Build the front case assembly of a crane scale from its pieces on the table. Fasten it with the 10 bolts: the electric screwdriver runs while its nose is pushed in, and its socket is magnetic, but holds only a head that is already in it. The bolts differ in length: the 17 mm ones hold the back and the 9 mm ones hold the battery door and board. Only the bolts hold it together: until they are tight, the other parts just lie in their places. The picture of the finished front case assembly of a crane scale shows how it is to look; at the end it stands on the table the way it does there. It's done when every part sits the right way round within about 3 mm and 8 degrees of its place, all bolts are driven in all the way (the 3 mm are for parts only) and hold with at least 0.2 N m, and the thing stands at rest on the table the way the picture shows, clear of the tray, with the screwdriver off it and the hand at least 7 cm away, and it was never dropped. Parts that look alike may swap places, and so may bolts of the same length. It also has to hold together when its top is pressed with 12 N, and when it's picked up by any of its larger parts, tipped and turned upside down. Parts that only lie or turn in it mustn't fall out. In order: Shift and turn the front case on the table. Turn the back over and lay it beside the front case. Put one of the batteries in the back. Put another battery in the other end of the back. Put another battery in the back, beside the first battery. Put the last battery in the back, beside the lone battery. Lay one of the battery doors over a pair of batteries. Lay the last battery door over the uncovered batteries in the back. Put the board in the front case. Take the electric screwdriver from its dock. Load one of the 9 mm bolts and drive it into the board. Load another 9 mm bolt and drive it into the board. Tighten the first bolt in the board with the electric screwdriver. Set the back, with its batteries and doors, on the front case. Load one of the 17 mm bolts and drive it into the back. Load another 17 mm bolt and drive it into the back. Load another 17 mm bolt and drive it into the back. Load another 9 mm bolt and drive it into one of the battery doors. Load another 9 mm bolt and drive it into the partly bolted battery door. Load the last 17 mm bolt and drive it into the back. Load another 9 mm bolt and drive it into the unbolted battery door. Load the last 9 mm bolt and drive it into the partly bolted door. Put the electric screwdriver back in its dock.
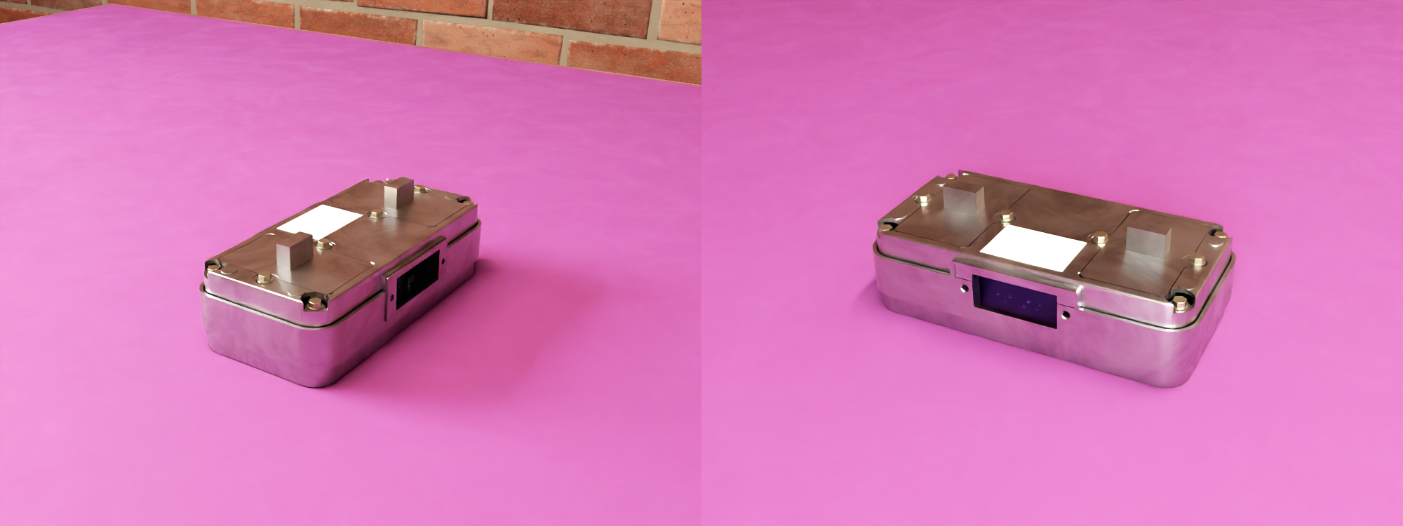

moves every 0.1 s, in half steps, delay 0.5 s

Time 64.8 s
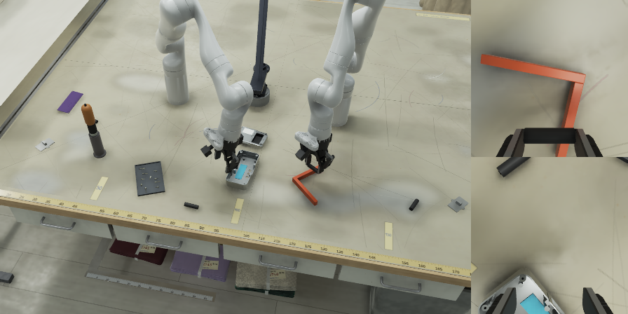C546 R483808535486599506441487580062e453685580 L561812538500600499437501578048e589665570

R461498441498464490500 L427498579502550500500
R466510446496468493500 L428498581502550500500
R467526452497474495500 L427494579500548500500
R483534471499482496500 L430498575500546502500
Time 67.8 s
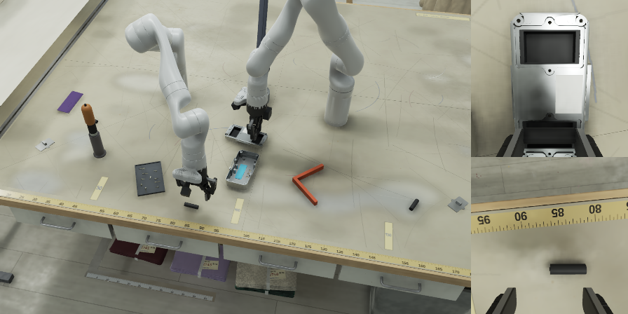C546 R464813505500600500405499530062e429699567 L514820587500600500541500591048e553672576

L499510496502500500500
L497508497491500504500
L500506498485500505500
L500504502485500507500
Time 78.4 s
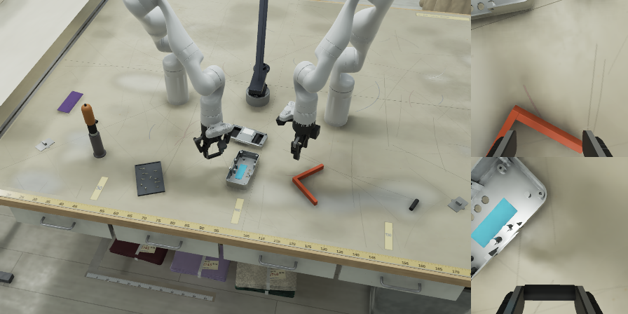C546 R477812555500600500411500454048e427678586 L554805546500600500549500587062e599665570

R533502585502460500500 L591500447500506498500
R526514574502466500500 L590500452500504498500
R517530550502478500500 L593504455500504498500
R510540527502490500500 L595506459500504500500
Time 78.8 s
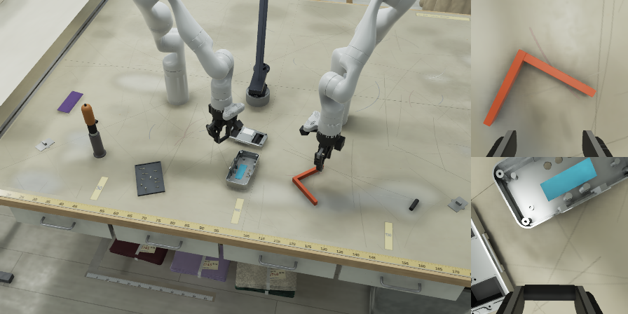C546 R486811578500600500434500425048e434673592 L575804530500600500553500585062e616668569

R504536507 L598508460500504500500
R500526502e523508495 L602506461500504498500
R500514500 L602504461500506498500
L600502462500506500500
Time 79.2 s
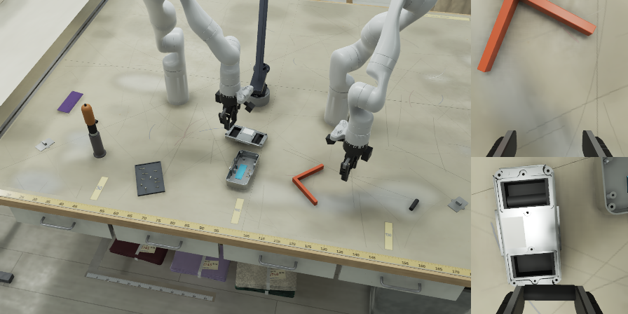C546 R491812593499600501455500411048e439673593 L592804520500600500556500583062e625671569

L598506460500504500500
L594512461500504498500
L579522468500504498500
L559532479
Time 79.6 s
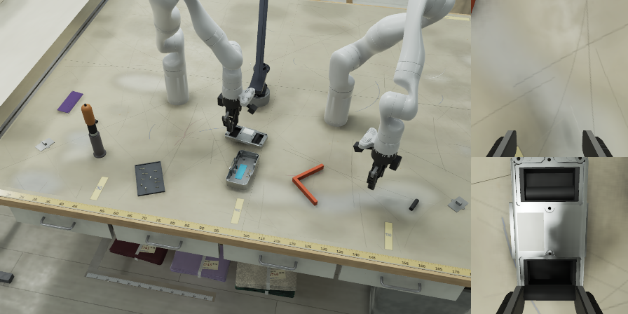C546 R493819597499600502459501409048e446676589 L613805512500600500559500581062e637676568

L531534491
L508528498
L498514498
hold
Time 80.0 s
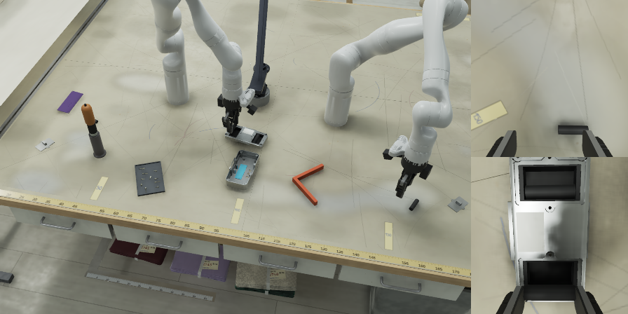C546 R493820597500600501459501409048e447676590 L634806504500600500562500579062e648683568

hold
L498498500500502500500
hold
L500500500
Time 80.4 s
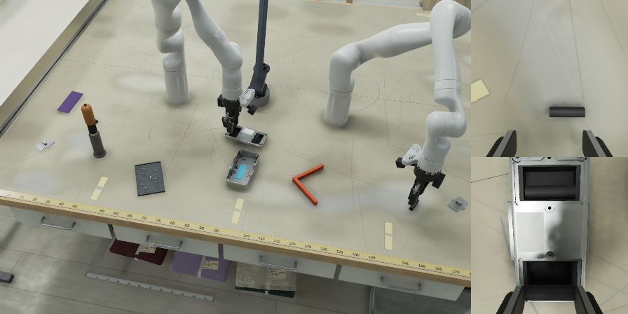C546 R493819597500600501458501409048e447676590 L642813501500600500563500578062e653688565

hold
hold
hold
hold
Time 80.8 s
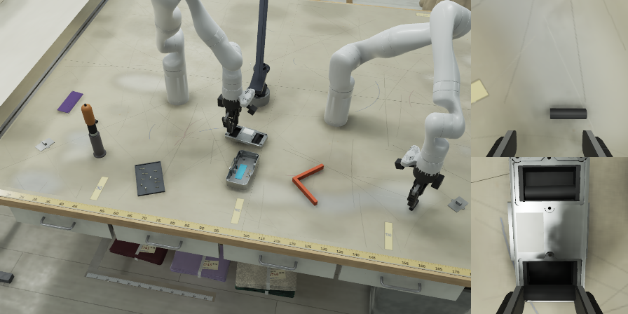C546 R493819597500600501458501409048e447676590 L642813501500600500563500578062e653688565

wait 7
R502502498503498497500
R503504497509498494500
R503508497513500493500
R504508499515500493500
R502508498
R501508496502500500500
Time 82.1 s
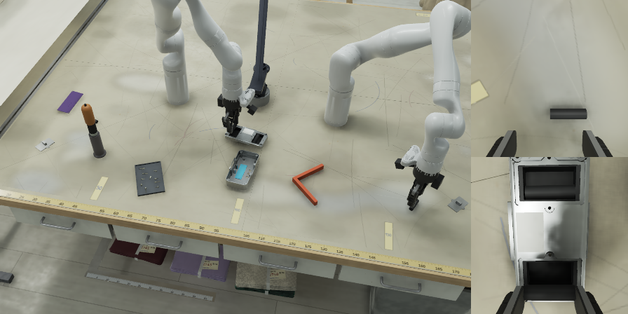C546 R493819597500600502459501409048e447676590 L642813501500600500563500577062e653688565

R500508498493500506500
R500506500485500507500
R500504502485500505500
R502504502489500505500
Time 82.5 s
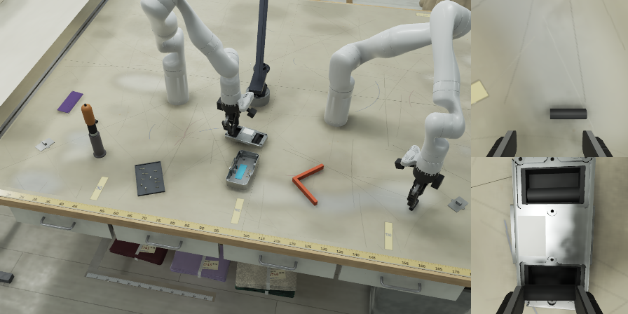C546 R493821596504599510460511409048e440680583 L642813501500600500563500577062e653688565

R500502500493498504500
R500500500
hold
hold
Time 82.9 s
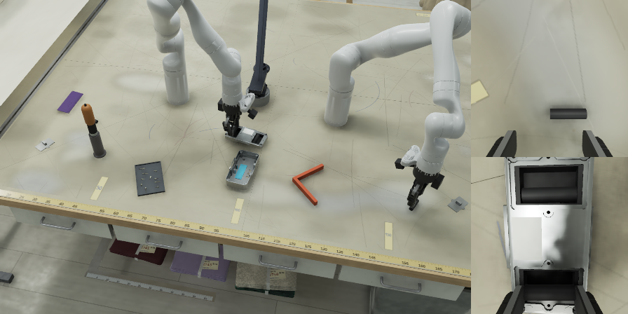C546 R493823596501600504459504409048e447679586 L642813501500600500563500577062e653688565

hold
hold
hold
hold
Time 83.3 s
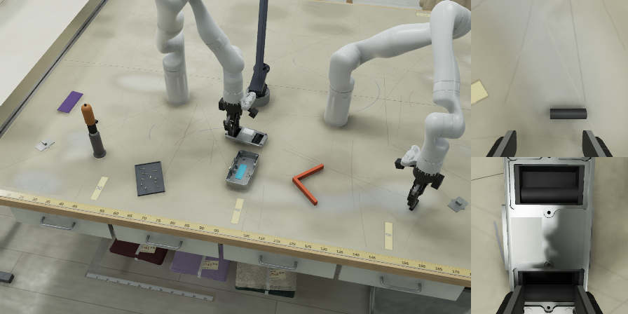C546 R493823596499600500460500408048e451678588 L642813501500600500563500577062e653688565

hold
hold
hold
hold
hold
hold
R500500500500500500514
R500500500500500500506
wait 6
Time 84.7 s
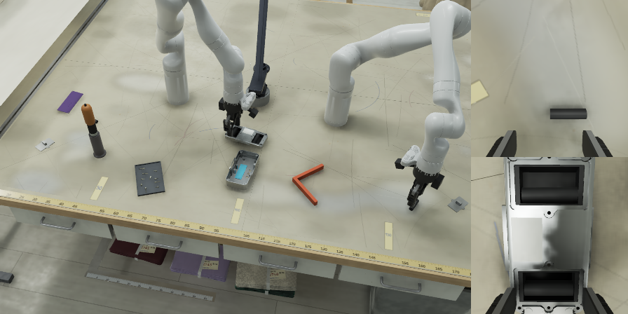C546 R494823596499600500460500408062e451678588 L642813501500600500563500577062e653688565

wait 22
L500502502
L503508505
L508516510
L514528515
L516534517
L516538517
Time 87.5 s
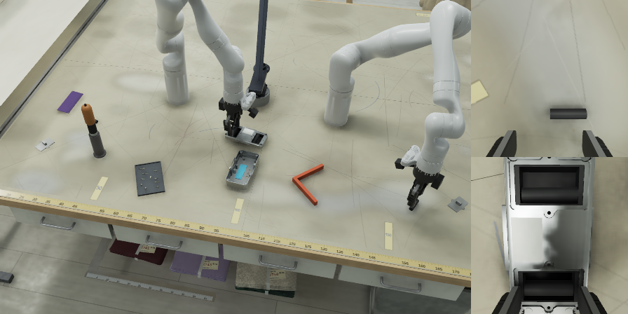C546 R494823596499600500460500408054e451678588 L642814501500600500563500577062e653688565

L513538513
L506532509
L504520501
L500510500
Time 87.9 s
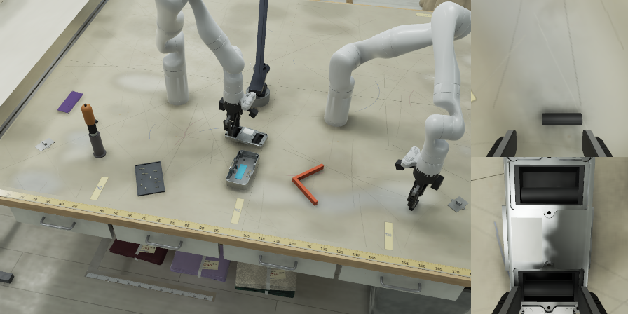C546 R494823596499600500460500408054e451678588 L644819504500600500563500577062e655690565

hold
hold
hold
hold
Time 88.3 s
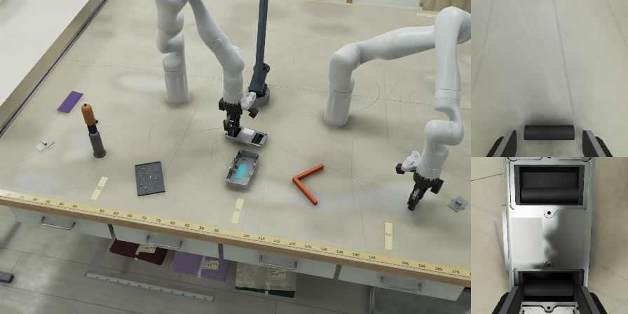C546 R494823596499600500460500408054e451678588 L646825506500600500563500578062e657692564

L500500500500500500482
hold
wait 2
L500500500
hold
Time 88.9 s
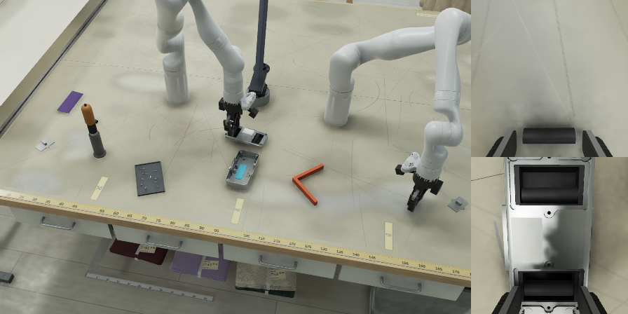C546 R494823596499600500460500408054e451678588 L646826506500600500563500577062e657693563

L500500500500500500494
hold
hold
hold
hold
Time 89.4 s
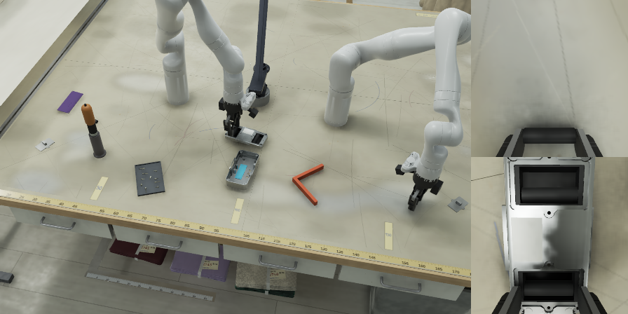C546 R494823596499600500460500408054e451678588 L646826506500600500563500577048e657693563

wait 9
R500496500 L500496500
R500486500 L500484498
R498468498500504500500 L496468499500496500500
R491448498500510500500 L484450503500490500500
R479438496500522500500 L470444513500482500500
R455448491500546500500 L451456519500468500500e463460518
R434464488502566500508 L438476524500458500500e450462505
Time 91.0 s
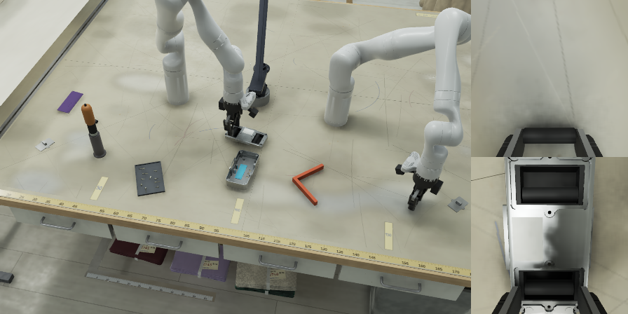C546 R493822596499600500460500408054e450677589 L646825506500600500563500577048e657692564

R425474486502574500500 L434490525500456500500e431458495
R428476487502574500500 L435494522500456500500e423460492
R428476489502572502500 L433496523500456502500
R430476487500570502500 L431494521500456500500
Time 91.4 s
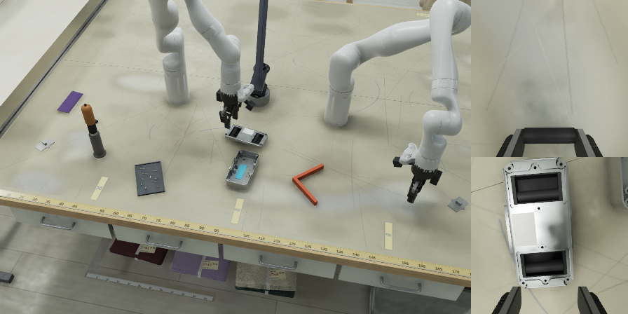C546 R490811595500600499449499414054e442672595 L642815508500600500555500584048e653686567

R428478489500570500500 L433494523500456500500
R428478491500572500500 L433494523500456500500
R426480491500574500500 L434492525500456500500
R427482493500572500500 L434492525500456500500
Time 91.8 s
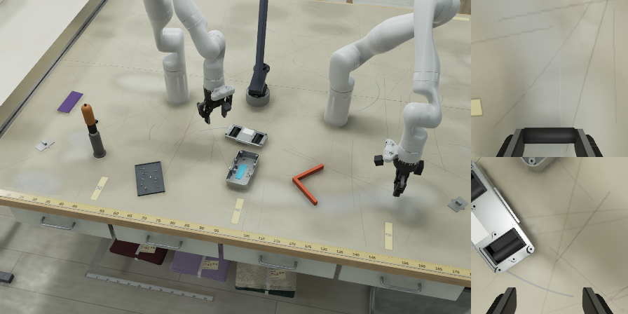C546 R473805592500600500409500459062e429662612 L626813513500600500520500598048e636676567

R429484495502570500500 L436492524500458500500
R432484497502570500500 L436494526500458502500
R430486497500570502500 L438496524498458500500
R429490501500570502500 L438496526500458500500
